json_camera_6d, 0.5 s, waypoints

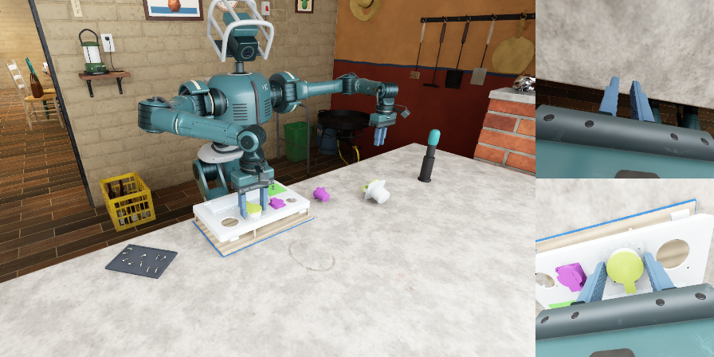R -41 86 870, 0 90 43, -82 24 -51, 55. L 462 -151 1274, -1 91 41, -82 23 -52, 18. Base. Camera 530, -1 -90 -43
{"right": {"position": [-0.041, 0.086, 0.870], "rotation": [0.565, 0.357, -0.744, -0.825, 0.241, -0.511], "gripper": 0.055}, "left": {"position": [0.462, -0.151, 1.274], "rotation": [0.568, 0.345, -0.747, -0.823, 0.228, -0.521], "gripper": 0.018}, "base": [0.000, 0.000, 0.000]}

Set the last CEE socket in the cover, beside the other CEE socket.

{"right": {"position": [-0.041, 0.072, 0.863], "rotation": [0.565, 0.357, -0.744, -0.825, 0.242, -0.511], "gripper": 0.058}, "left": {"position": [0.456, -0.140, 1.253], "rotation": [0.561, 0.347, -0.752, -0.828, 0.225, -0.514], "gripper": 0.027}, "base": [0.000, 0.000, 0.000]}
